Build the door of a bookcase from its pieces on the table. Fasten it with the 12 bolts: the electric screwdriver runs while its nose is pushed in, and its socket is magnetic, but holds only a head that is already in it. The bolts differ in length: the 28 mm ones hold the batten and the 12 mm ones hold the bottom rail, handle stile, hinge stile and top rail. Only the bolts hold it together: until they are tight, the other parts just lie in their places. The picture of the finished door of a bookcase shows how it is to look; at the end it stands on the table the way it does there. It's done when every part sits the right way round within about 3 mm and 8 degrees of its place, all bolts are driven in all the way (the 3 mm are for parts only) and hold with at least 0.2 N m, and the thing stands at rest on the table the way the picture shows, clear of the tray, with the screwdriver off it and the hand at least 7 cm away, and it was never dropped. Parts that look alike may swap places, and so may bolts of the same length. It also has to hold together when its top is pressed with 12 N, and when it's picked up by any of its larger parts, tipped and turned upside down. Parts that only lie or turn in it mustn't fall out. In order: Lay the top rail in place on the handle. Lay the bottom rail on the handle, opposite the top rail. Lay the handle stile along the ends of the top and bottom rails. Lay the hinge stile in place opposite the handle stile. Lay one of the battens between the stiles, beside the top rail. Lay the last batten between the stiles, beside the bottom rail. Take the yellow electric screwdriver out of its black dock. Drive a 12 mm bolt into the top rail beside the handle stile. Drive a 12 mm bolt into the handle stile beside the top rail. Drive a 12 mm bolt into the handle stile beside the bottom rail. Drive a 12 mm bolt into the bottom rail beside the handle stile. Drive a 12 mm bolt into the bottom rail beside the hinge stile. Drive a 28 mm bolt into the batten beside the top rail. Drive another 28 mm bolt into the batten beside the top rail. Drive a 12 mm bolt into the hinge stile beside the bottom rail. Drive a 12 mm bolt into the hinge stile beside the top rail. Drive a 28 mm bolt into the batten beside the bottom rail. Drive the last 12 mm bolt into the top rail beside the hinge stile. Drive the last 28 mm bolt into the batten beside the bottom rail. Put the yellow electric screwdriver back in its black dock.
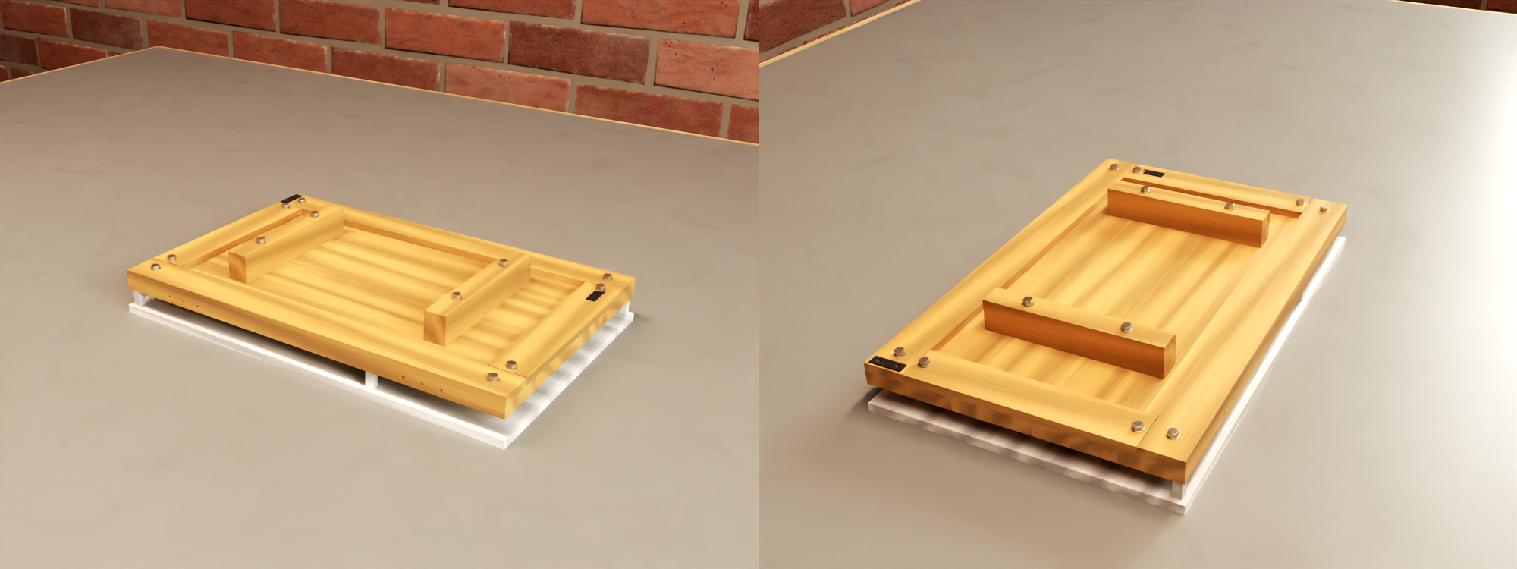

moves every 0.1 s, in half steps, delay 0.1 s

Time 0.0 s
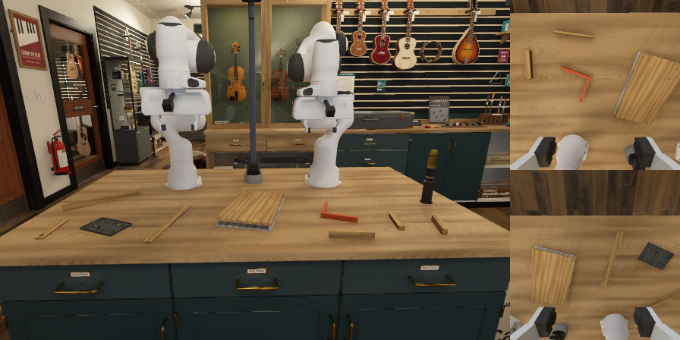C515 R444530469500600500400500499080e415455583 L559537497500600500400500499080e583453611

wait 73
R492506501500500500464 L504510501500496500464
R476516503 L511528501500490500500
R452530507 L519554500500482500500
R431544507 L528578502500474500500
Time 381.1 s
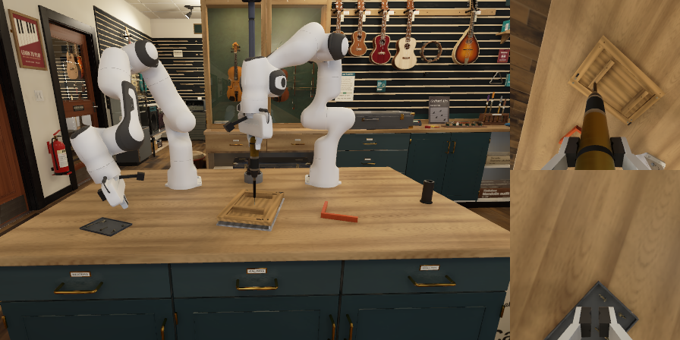C515 R382601488524597509556494417007e377469567 L501549496499600499458500591031e575457582

R449516478474420525500
R453518477479426526500
R463526482486440521500
R475532487492458515500
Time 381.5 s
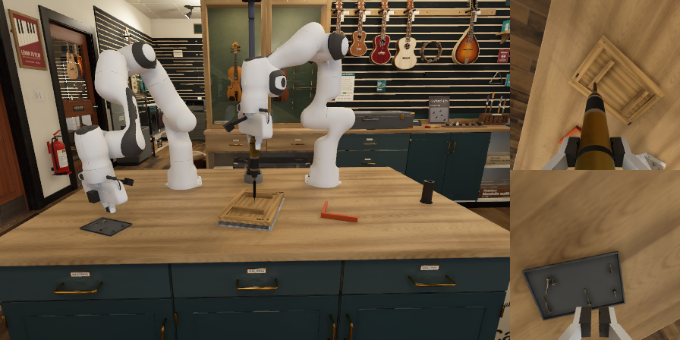C515 R372605483504600501592497460007e375472564 L501549496499600499458500591031e575457582

R487530493497478509500
R496522499
R498512501
hold
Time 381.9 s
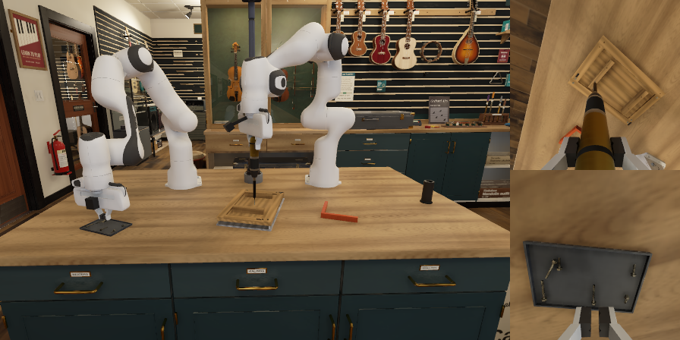C515 R370609483500600500595500470007e374475561 L501549496499600499458500591031e575457582

hold
hold
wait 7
L504502501
L511508503
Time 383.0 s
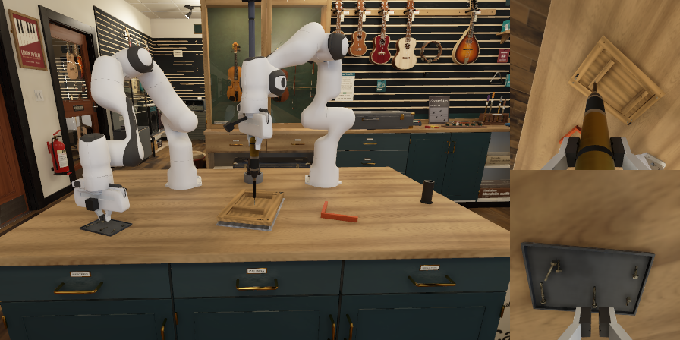C515 R370610483500600500595500469007e374475561 L501550496499600499458500591031e575457582

L511512503
L507510502
L503508501
L500504500
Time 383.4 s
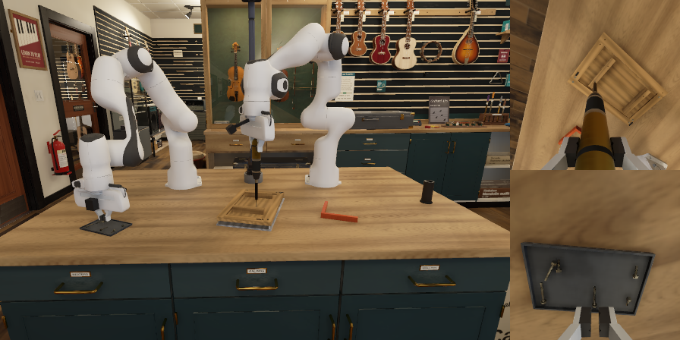C515 R370610483500600500595500469007e374475561 L503552497499600499458500591031e576457582

L500504500
L500504500
hold
L500502500
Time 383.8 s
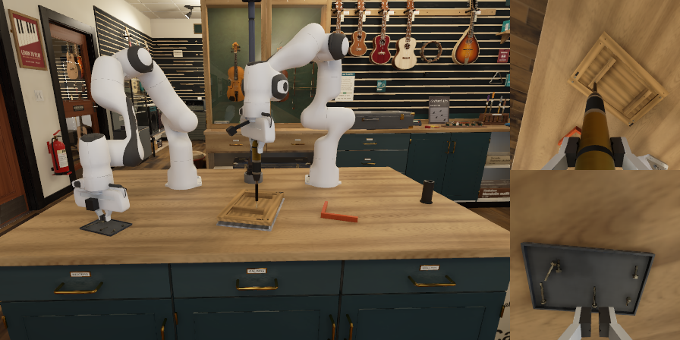C515 R370610483500600500595500469007e374475561 L503553497499600500458500591031e575458582

hold
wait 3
L500502500
L500508500
L500512500
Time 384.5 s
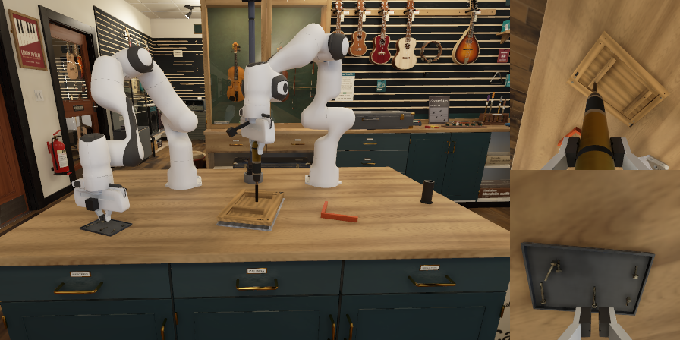C515 R370610483500600500595500469007e374475561 L503555497499600499458500591031e575458581

L500510500
L500510500
L500512500
L500512500
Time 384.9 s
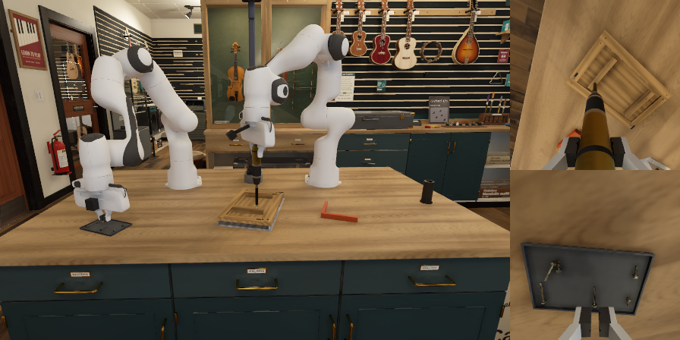C515 R370610483500600500595500469007e374475561 L503557497499600499458500591031e575458580

L500512500
L500512500
L501514502
hold
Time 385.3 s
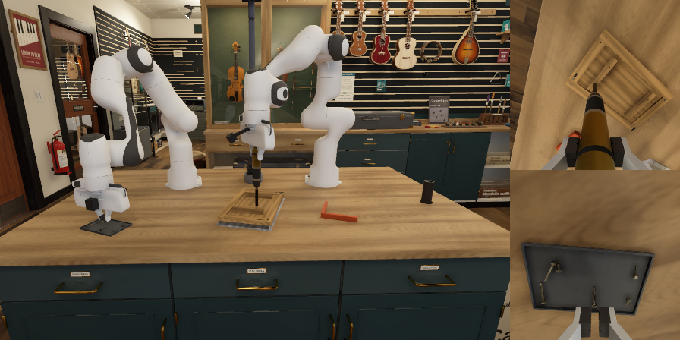C515 R370610483500600500595500469007e374475561 L503559497499600500459500591031e575458579

hold
L500508500
L500510500
hold
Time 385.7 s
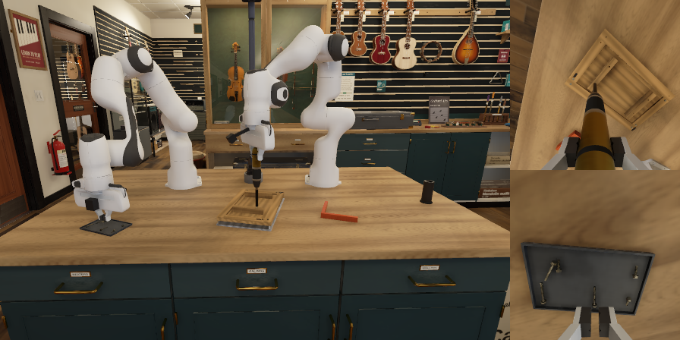C515 R370610483500600500595500469007e374475561 L503559497499600500459500591031e574459579

hold
L502510499
hold
hold
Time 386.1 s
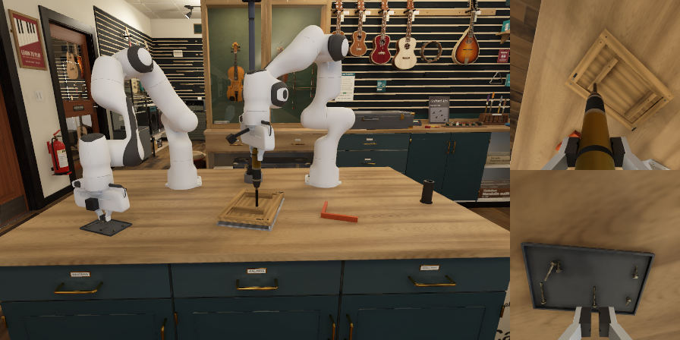C515 R370610483500600500595500469007e374475561 L503559497499600500459500591031e574459579

L501510502
hold
L501512502
hold
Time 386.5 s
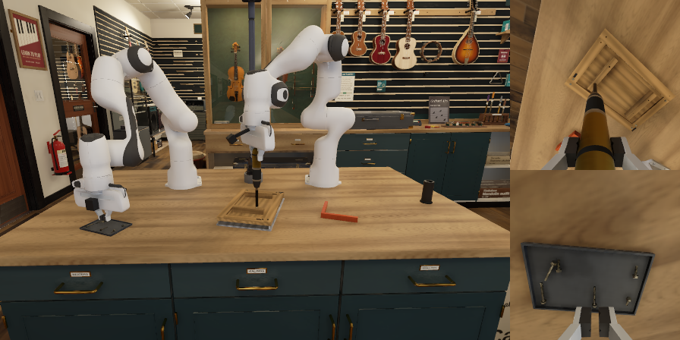C515 R370610483500600500595500469007e374475561 L503559497499600500459500591031e574459579

hold
hold
hold
hold
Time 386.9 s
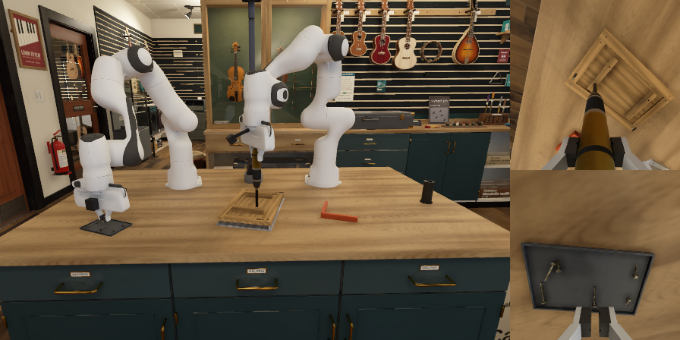C515 R370610483500600500595500469007e374475561 L503560497499600500459500591031e574459579

hold
hold
hold
hold
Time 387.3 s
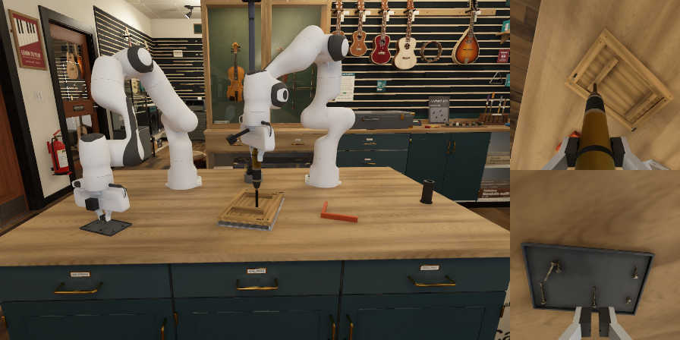C515 R370610483500600500595500469007e374475561 L503560497499600500459500591031e574459579

hold
hold
hold
L500510500
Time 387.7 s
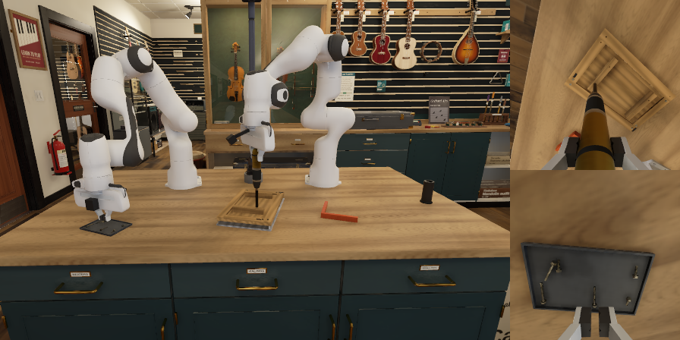C515 R370610483500600500595500469007e374475561 L503560497499600500459500591031e574459579

hold
hold
hold
hold
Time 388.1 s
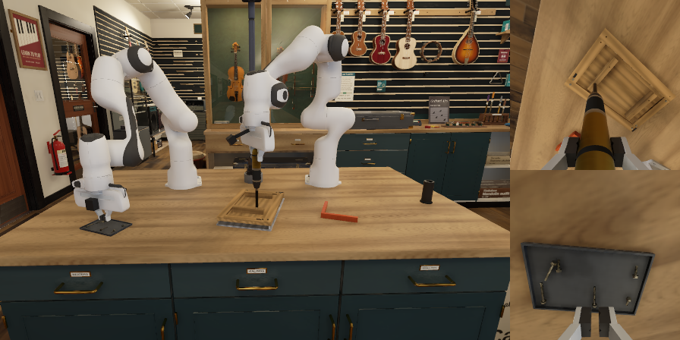C515 R370610483500600500595500469007e374475561 L503560497500600500459500591031e574459579

R500502500 L503510501
R499510496
R498520492500502500500
R495528491 L500510500
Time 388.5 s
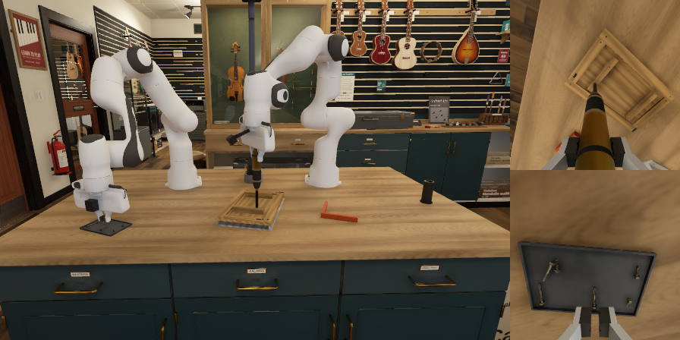C515 R370612482500600500595500469007e373476559 L503560497499600500459500591031e574459579

R496528493
R501522496
R499514498
R500508500
